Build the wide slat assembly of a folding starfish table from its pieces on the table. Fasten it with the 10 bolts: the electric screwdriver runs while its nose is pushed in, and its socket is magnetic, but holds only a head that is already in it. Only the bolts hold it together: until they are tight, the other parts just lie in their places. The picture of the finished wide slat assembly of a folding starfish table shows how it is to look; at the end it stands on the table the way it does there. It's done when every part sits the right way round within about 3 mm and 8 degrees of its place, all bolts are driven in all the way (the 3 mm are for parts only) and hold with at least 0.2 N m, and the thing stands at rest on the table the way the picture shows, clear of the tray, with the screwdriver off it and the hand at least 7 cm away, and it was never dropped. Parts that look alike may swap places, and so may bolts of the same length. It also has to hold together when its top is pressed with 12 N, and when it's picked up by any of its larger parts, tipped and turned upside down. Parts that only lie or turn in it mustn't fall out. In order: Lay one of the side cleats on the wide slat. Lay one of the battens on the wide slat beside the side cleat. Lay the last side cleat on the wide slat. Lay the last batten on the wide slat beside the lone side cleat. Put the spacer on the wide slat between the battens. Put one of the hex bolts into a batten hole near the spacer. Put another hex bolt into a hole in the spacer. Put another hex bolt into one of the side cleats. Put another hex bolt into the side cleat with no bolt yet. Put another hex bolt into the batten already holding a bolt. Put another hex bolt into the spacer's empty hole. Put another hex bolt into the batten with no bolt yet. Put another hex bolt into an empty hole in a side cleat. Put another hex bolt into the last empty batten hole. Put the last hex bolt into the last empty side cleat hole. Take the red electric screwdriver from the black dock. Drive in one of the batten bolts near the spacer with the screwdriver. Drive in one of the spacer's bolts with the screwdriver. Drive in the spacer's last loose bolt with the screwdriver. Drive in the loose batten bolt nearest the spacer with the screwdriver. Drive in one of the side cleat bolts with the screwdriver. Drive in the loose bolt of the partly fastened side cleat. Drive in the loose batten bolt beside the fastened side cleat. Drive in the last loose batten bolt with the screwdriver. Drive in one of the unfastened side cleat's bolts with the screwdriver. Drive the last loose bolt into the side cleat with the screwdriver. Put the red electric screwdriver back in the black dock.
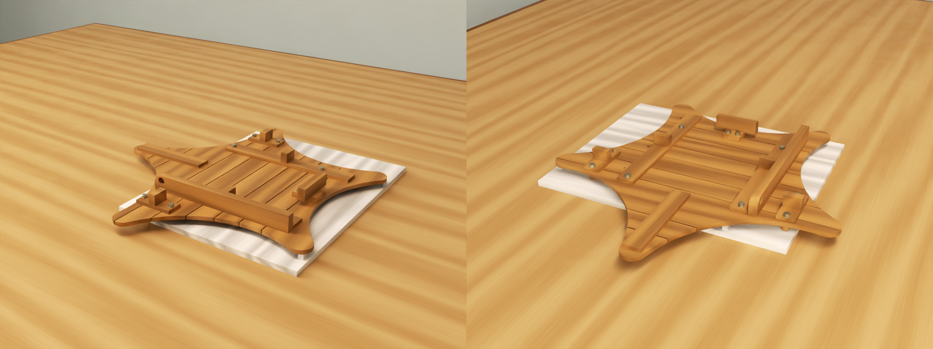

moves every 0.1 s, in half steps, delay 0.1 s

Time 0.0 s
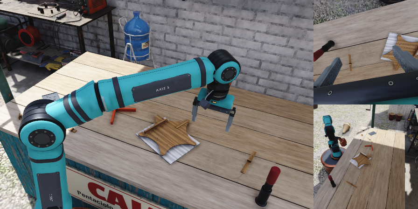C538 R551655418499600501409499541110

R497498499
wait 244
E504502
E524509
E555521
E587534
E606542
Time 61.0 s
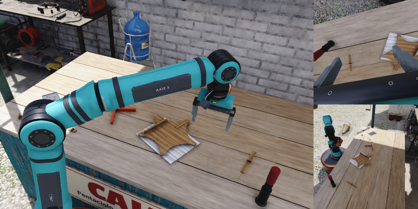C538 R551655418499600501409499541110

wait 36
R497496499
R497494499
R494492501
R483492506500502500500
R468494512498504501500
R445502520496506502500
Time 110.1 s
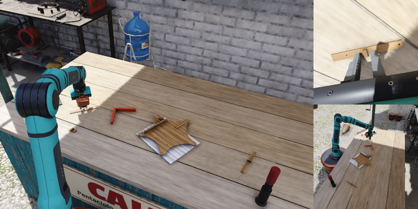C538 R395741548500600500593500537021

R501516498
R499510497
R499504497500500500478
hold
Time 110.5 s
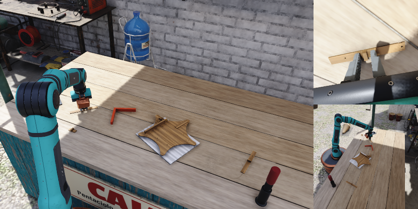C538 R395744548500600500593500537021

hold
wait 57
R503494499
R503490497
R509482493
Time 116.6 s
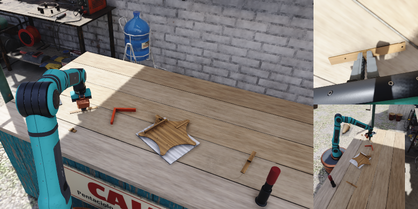C538 R395745548500600500593500537006

R520472489500498500500
R537460483
R555452475500496500500
R575442470500494500500
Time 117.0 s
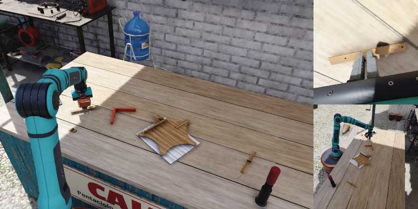C538 R397741547500600500593500538006

R592434467500492500500
R605432462498490499500
R613438458498490499500
R618444453501490498500
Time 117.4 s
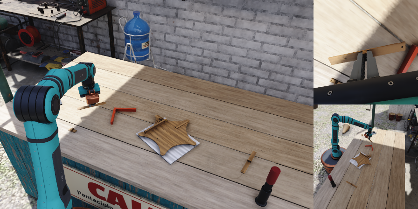C538 R411731542499600500591501542006

R621450452501490498500
R623458450501488498500
R624470447499488497500
R624480447498488499500
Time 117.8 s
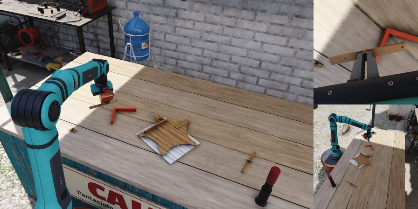C538 R431723534499600501588501548006

R625488449500490500500
R628492452500490500500
R632496452501488498500
R635500450499488497500
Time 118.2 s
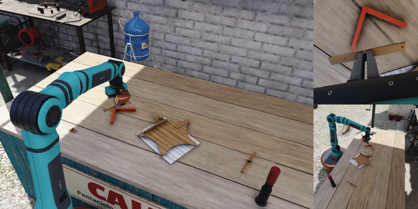C538 R452720526498600500585501553006

R638502449499488497500
R638504451499488497500
R637502452501488498500
R630502452501490498500
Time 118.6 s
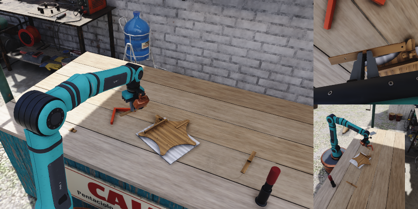C538 R472720519498600501581501559006

R624504449498490499500
R608518453498490499500
R592538459498492499500
R568558471500494497500
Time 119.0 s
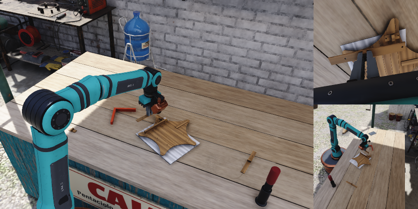C538 R497722510498600501577501564006

R548570481500496497500
R528572490
R512566495
R503546497
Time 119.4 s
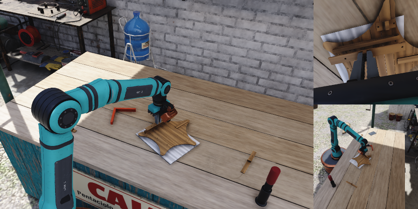C538 R506733506498600501575501566006

R500528497
R499512499
hold
hold
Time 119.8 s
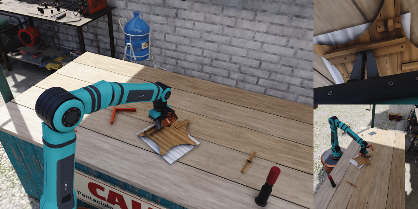C538 R507739506499600501575501566006

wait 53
R497498500
R493500502
R493504502
R496508502
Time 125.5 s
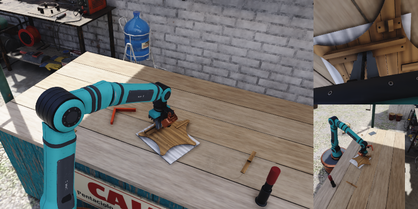C538 R507740506499600501575501566006

R497508500
hold
hold
hold
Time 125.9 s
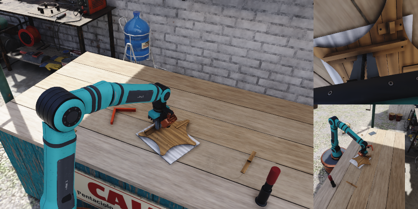C538 R506741506499600501575500566006

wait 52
R499502499500500500514
R499502499500500500507
hold
R499496499
R499492499
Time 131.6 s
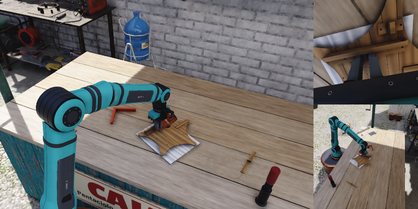C538 R506741506499600501575500566013

R497480500
R499464501
R493446502503498500500
R486432501503494500508
